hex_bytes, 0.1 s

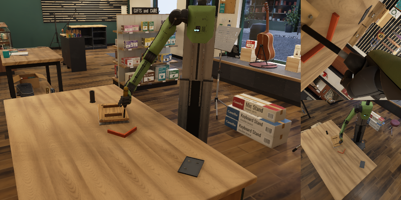R -204 591 1564, -72 2 -69, 69 15 -71, 0, tips 35 65 102, 20 39 66, 6 38 66, -10 36 60. Base. Camera 750, 0 34 94, 100 -1 0

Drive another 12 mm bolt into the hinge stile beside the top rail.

7F88467F68057EA76FFFF800800800800800800800800800800800800800800800
